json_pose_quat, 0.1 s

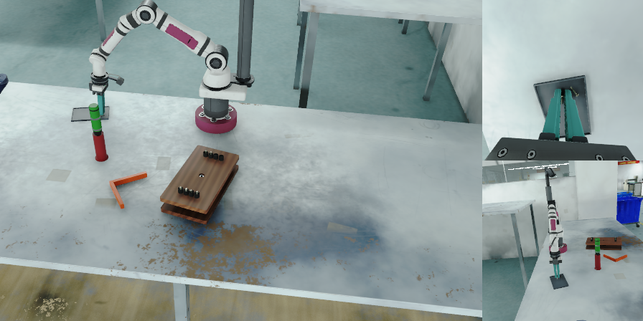R 19 -471 16, 0 -7 -100, 100 -1 0, 6. Camera 1758 244 1191, -79 -6 -62, -11 99 4
{"arm": {"position": [0.019, -0.471, 0.016], "rotation": [0.025, 0.710, 0.703, -0.027], "gripper": 0.006}}

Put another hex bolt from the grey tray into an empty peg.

{"arm": {"position": [0.021, -0.469, 0.022], "rotation": [0.022, 0.707, 0.706, -0.024], "gripper": 0.000}}
